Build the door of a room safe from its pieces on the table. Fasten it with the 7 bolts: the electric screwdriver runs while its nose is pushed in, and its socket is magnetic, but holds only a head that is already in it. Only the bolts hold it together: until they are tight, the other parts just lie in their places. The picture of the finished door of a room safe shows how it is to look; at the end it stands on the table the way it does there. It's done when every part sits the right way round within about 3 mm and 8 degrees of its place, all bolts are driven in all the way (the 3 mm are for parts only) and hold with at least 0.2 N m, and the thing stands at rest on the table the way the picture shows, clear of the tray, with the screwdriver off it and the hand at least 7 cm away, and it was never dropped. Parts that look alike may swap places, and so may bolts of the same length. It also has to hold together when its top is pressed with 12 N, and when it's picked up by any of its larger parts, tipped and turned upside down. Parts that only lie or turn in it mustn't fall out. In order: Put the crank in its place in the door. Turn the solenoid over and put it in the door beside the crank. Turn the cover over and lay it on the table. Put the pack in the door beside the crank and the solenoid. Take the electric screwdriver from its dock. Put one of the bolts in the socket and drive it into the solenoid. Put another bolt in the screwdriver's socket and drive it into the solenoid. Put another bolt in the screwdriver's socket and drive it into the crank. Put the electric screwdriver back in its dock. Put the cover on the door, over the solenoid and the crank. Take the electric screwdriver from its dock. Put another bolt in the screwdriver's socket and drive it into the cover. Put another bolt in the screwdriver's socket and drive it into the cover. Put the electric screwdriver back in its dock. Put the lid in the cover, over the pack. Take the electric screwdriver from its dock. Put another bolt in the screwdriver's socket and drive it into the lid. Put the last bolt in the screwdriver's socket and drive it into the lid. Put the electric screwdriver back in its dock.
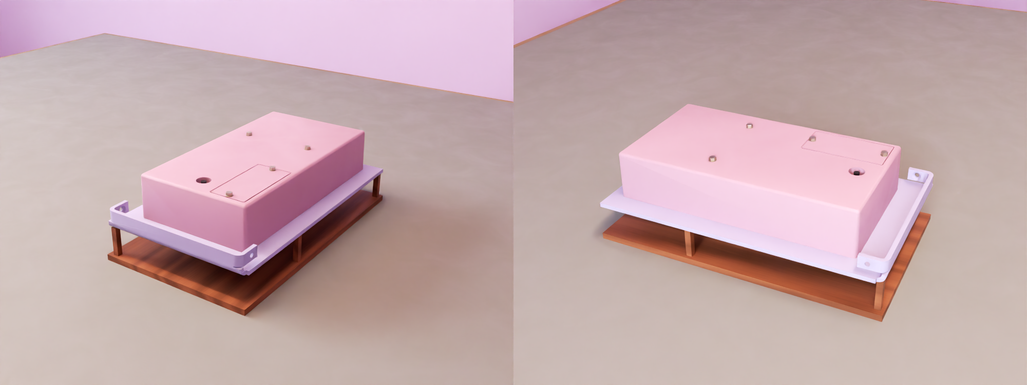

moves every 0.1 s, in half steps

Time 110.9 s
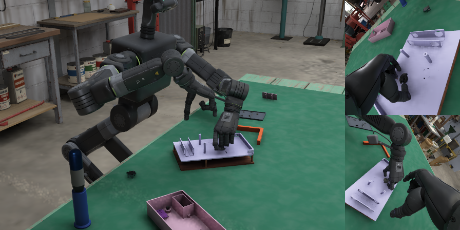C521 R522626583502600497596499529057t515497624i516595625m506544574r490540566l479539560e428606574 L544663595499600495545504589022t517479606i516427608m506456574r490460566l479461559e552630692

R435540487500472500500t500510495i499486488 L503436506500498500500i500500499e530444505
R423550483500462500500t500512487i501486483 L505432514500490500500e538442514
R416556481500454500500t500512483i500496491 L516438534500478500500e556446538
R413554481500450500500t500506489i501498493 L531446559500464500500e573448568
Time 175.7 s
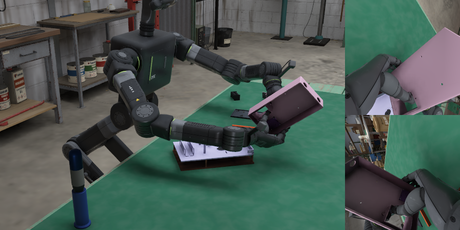C521 R590637590545471585568572489075t515504625i520596627m504592626r487592622l473592608e477631585 L593635600459527413433426509093t515507625i520400626m504399625r488399622l472401605e570626716

hold
Rr501494500
hold
Lt500495500i501505500m500506500r500505500l500505502
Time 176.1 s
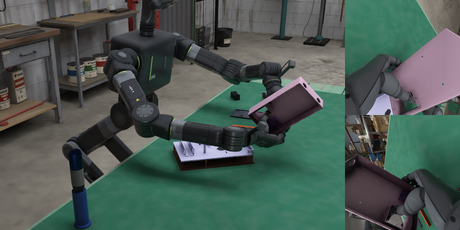C521 R590637590545471585568572489075t515504625i521596627m504593626r487592622l473591608e477631585 L593635600459527413433426509093t515507625i520400626m504399625r488399622l472401605e570626716

Lt500490500i501511500m500511500r500510500l500510504
Lt500489500i500511500m500512500r500511500l500511504
Lt500490500i500506500m500512500r500511500l500512501
Lt500494501i500502500m500501500r499500500l500497499
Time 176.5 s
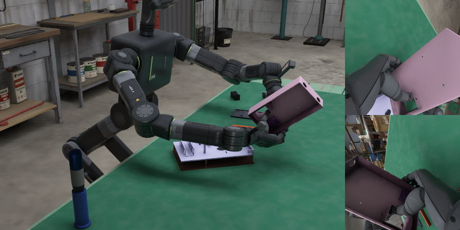C521 R590637590544471585568572489075t515504625i521596627m504592626r487592622l473591608e477631585 L593635600459527413433426509077t515500624i521408625m504408625r488409622l473414610e570626716

Lt501474500i500511501m500505500r500502500l500496499
Lt502456495i499520500m500509499r500504500l500494499
Rt501548489 Lt502453492i499525499m500513498l500499500
Li499527498m500515498r501507500l500503501
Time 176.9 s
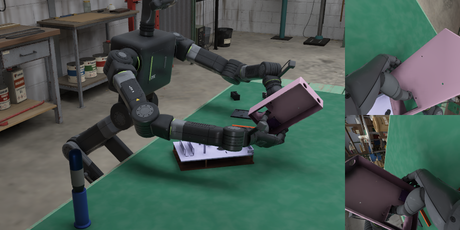C521 R590637590545471585568572489075t515504625i521596627m504593626r487592622l473591609e477630585 L593635600459527413433426509074t515496625i521407625m504407625r487407622l473409609e570626716

Lm500516498l500503501
Rr500493500
hold
Li500527499m501516499
Rm501485498
Rt500535495i500490502m501489499r501495500
R497496503t500510500i500497501m500497500r500499500l499500500
Rt500499500i500501500m500501500r500501500l500501500
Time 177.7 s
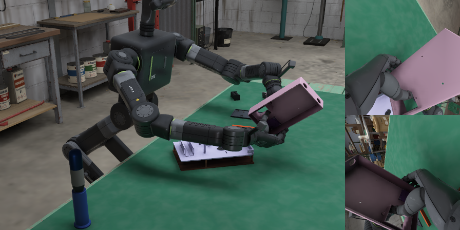C521 R590637590545471585568572488076t515503625i521596627m504593626r487593622l473591609e477630585 L593635600459527413433426509074t516496625i521407625m504407625r488408622l473411609e570626716

Rt500499500i500502500m500501500r500501500l500502499
Rt499499500m500502500r500502500l500503499 Lt501455491
Rt500499500m500502500r500503500
Rt500494499i500502499m500506500r500506500l499506497
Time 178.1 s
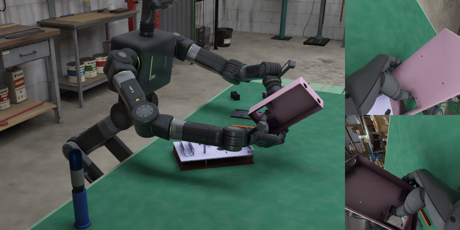C521 R590637590545471585568572489081t515501624i521598627m504595626r487595622l473594607e476631585 L593635600459527413433426509074t516496625i521407625m504407625r488408622l473411609e570626716

Rt500490499i500506498m500507500r500507500l499506497
Rt500492500i500508498m500504500r500504500
Rt500497500i500510496m500500499 Lt500455492
Ri500507497r501499500
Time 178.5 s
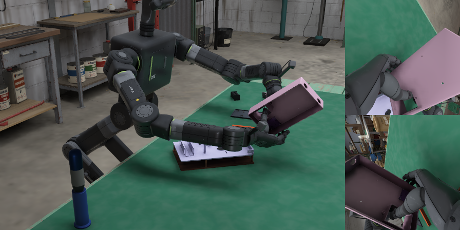C521 R590637590545471585568572489095t515492624i521605624m504600625r487601622l473596606e476631585 L593635600459527413433426509074t515496625i521407625m504407625r488408622l473411609e570626716

R499498501t500502500i500502499
hold
R497498500i500499501
R496498498
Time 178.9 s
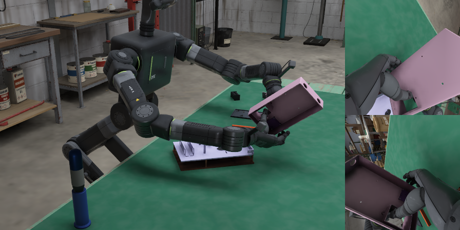C521 R590637589545471585568572489094t515494624i521607624m504600625r488600622l473596606e477631585 L593635600459527413433426509074t515496625i521407625m504407625r488408622l473411609e570626716

R496500498
R494500500i500498500
Ri500497501
Ri500497501
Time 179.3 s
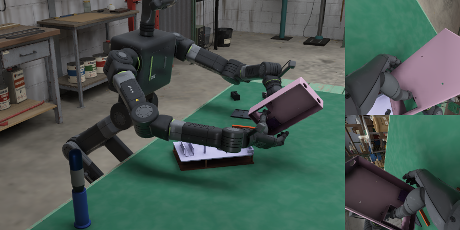C521 R589637589545471585568572489093t515494624i521604625m504600625r488600622l473597606e476631585 L593635600459527413433426509074t515496625i521407625m504407625r488408622l473411609e570626716

Ri500497501
Ri500496500
Ri500497500
hold
Ll499500500
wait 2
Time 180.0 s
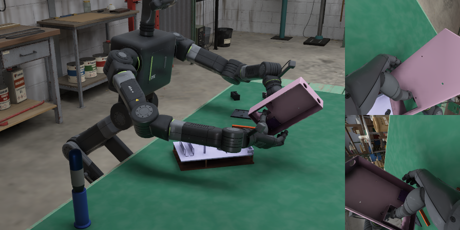C521 R589637589545471585568572489091t515494624i521599625m504600625r488600622l473597606e476631585 L593635600459527413433426509074t515496625i521407625m504407625r488408622l472411609e570626716

Ll501501500
hold
hold
Lr500508500
Ll500501500
hold
hold
Ll500499500
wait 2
Lt500455492l500503501
hold
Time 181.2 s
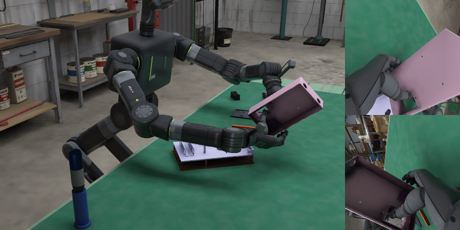C521 R589637589545471585568572489091t515494624i521599625m504600625r488600622l473597606e476631585 L593635600459527413433426509074t515496625i521407625m504407625r487408622l473411609e570626716

R496498498 L501496507
R493502490 L505494514l500501500
R486506477 L509492521500502497500
R477510464e507510507 L511490523502510490500
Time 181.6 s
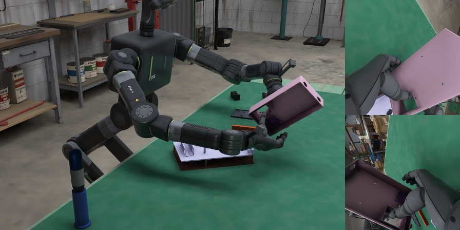C521 R587638585545471585568572489091t515494624i521599625m504600625r488600622l473597606e476631585 L595635602458528413432427509074t515496625i521407625m504407625r487408622l473412609e571626718

R463510458496498498500 L514488523505522479500
R447504462489494497500 L514482520508536468500l500500501
R431490472479488492500 L512480519509544458500
R414474483468482489500 L510478516511548454500l500502500
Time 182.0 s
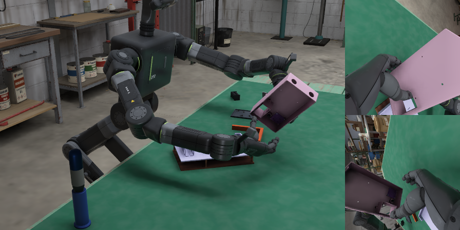C521 R577639578539478589571569486091t515494624i521600625m504600625r488600622l473597606e472631583 L597633606447543427421443523074t514496625i521407625m504407625r487408622l473412610e572621718

R404464498459478486500 L510478513511550454500l500501500
R401456509455474485500 L511476512511550454500l500499500
R401452518452472485500 L511476514509548455500l500498499
R405448522449472485500 L510476516509546458500
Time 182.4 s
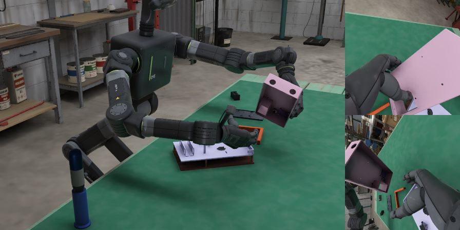C521 R557632580523504597580556479091t515494624i521600625m504600625r488600622l473597606e457626578 L600629609443565450419465547074t514496625i521408625m504407625r487408622l473412610e572612712

R407448528448472483500 L507478516509538463500l499499500
R407450530448470483500 L503482511505528473500
R407452530451472483500e429456490 L501488510503516483500
R405454530454474486500
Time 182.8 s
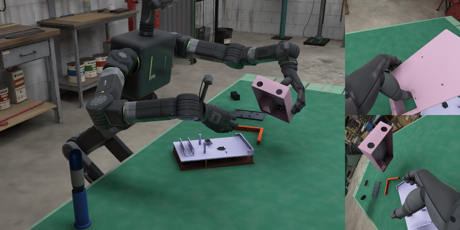C521 R538624586507536593590539478091t515494624i521600625m504600625r488600622l473597606e442619575 L601627611447576463423476560074t514496625i521408625m504407625r487408621l472411609e570606709

R407456528459476486500
R416464525468480489500
R435472518478486494500
R456482512486492497500 Lt502455491
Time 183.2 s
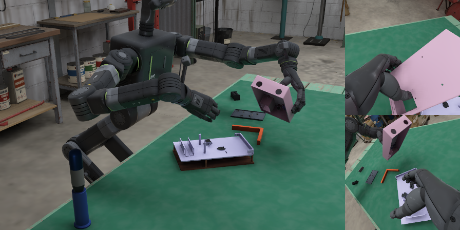C521 R522618590499554584594529482091t515494624i521600625m504600625r488600622l473597606e428611575 L601627611447576463423476560074t514496625i521408625m504407625r487408621l472411609e570606709

R473488506492494497500
hold
hold
Lt502455492
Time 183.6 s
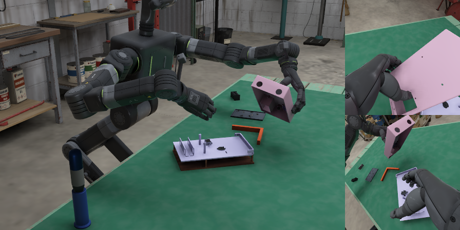C521 R520617590498556583595527483091t515494624i521600625m504600625r488600622l473597606e425610575 L601627611447576463423476560074t514496625i521408625m504407625r487408621l472411609e570606709

hold
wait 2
B499496500
B498488500
Lt503455492 B497478500
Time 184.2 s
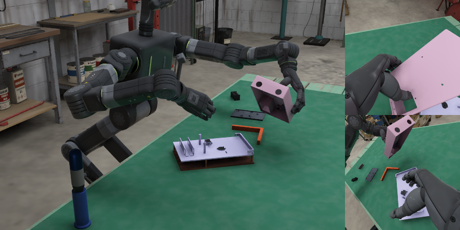C521 R519617588498556583595528483091t515494624i521600625m504600625r488600622l473597606e424610574 L600627609447576462423476559074t514496625i521408625m504407625r487408621l472411609e569606708

Ll501500500 B496469500
B495461499
B494454499
B493448499
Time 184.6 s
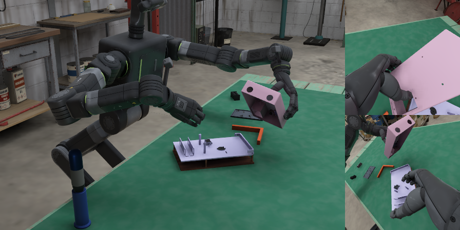C521 R508617574498556583595527483091t515494624i521600625m504600625r488600622l473597606e415610562 L589627595447576463423476560074t515496625i521408625m504407625r487408621l473411609e560605695

Ll499501500 B492443500
B492439500
Lm500515498 B492437499
B491435499
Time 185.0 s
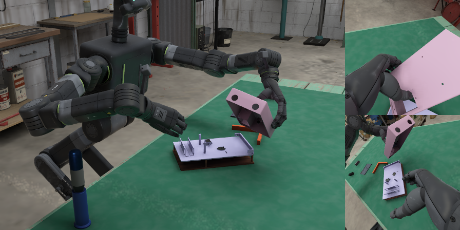C521 R492617554499556583595527483091t515494624i521600625m504600625r488600622l473597606e400610542 L574627575447576463423476560074t515496625i521408625m504407625r487408621l472411609e545605676

B491436499
B492437500
Ll501500500 B492440500
B493445500
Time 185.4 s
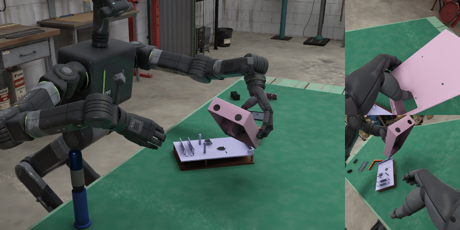C521 R477618534499556583595527483091t515494624i521600625m504600625r488600622l473597606e384610522 L558627554447576463424476560074t515496625i521408625m504407625r487408621l472411609e529606655

B493451499
L500496506 B494458499
Ll499501501 B495465500
B497473500
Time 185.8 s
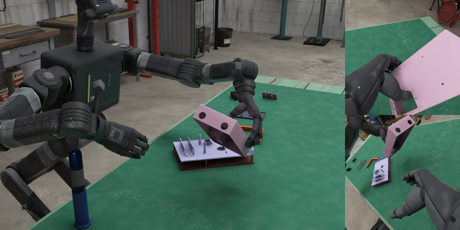C521 R466617520499556583595527483091t515494624i521600625m504600625r488600622l473597606e373610508 L548627541447576463424476560074t515496625i521408625m504407625r487408621l472411609e518606641

Lt501455492 B498482500
Ll500501500 B499491500
hold
L500496506499500501500
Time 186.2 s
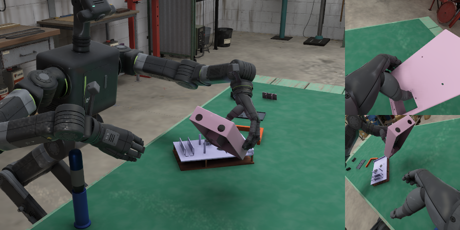C521 R465617518499556583595527483091t515494624i521600625m504600625r488600622l473597606e370610503 L546627538447576463424476560074t515496625i521408625m504407625r487408621l472411609e515606637

hold
Ll501500500
hold
hold
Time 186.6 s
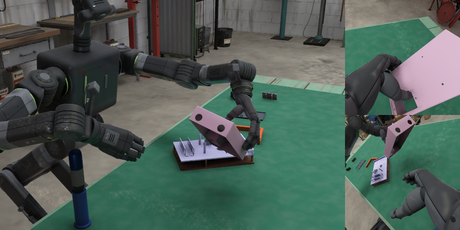C521 R464617518499556583595527483091t515494624i521600625m504600625r488600622l473597606e370610504 L546627538447576463424476560074t515496625i521408625m504407625r487408621l473411609e515606636

L500496506l500501500
hold
Lr501508501
Lm501515498l500499500
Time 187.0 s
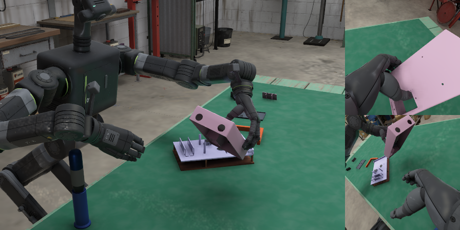C521 R464617518499556583595527483091t515494624i521600625m504600625r488600622l473597606e370610504 L546627538447576463424476560074t515496625i521408625m504407625r487408622l473411609e515606637

hold
Lr501507500l500501501
Ll500503501
hold
Ll500501500
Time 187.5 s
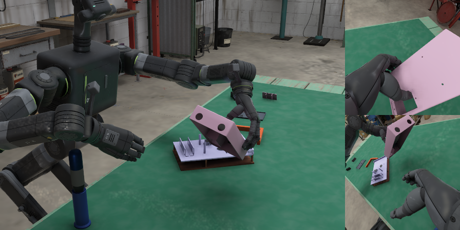C521 R464617518499556583595527483091t515494624i521600625m504600625r488600622l473597606e370610504 L546627538447576463424476560074t515496625i521408625m504407625r488408622l472412609e515606637

L500502506500504497500l500501500
L501510507502508493500
L504522510503518483500
L507532513506528472500
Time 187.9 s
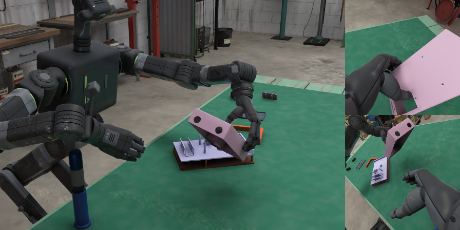C521 R464617518499556583595527483091t515494624i521600625m504600625r488600622l473597606e370610504 L546630539449579467426479564074t515496625i521408625m504407625r488408622l472412609e515606636

L508536517508536465500
L508534517509540463500
L508532517508542462500
L505530514508540462500
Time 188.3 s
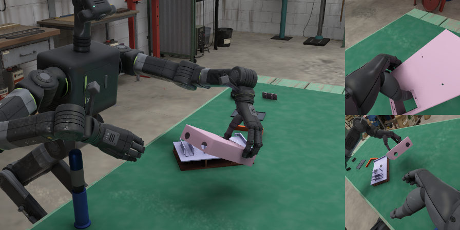C521 R464617518499556583595527483091t515494624i521600625m504600625r488600622l473597606e370610504 L549637542463591483442491581074t515496625i521408626m504407625r488408622l472412609e514606635

L504532516508540462500
L503532514509540463500
L500538514509540463500
L497544511509540463500
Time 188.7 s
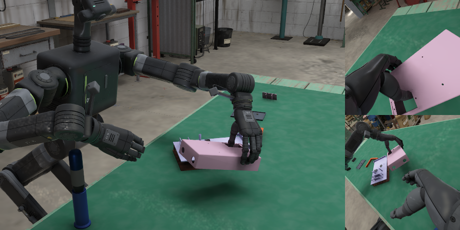C521 R464617518499556583595527483091t515494624i521600625m504600625r488600622l473597606e370610504 L551644544485599496464498593074t515496625i521408626m504408625r488408622l472412609e514609635

L497548508508532470500
L498548504503520480500t502455491
L497542503502510490500r500507500
L496534504
